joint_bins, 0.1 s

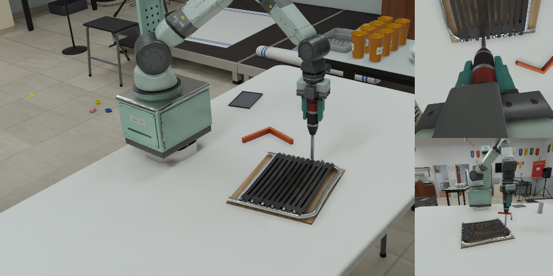R joints -52 50 -39 94 39 50 70, 473 195 186, 0 0 -100, -96 -29 0, 37. Camera 1361 -1194 1006, -62 63 -47, 74 67 -8

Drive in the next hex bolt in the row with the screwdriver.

127 128 127 127 127 128 129 1
